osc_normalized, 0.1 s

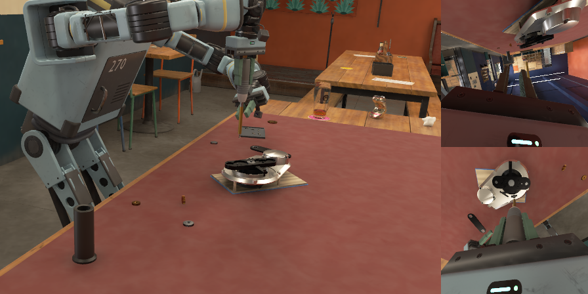R 537 -113 297, 0 1 -100, -51 -86 -1, 31. L 496 70 157, 0 -93 -36, 91 -15 38, 22. Base. Camera 906 -1507 532, -28 92 -29, 95 31 6

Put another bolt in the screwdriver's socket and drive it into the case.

[0.027, -0.066, -0.075, 0.000, 0.000, 0.000, 0.99, -0.004, 0.106, -0.007, 0.070, -0.149, -0.082, 0.60, 0.000, 0.000, 0.000]
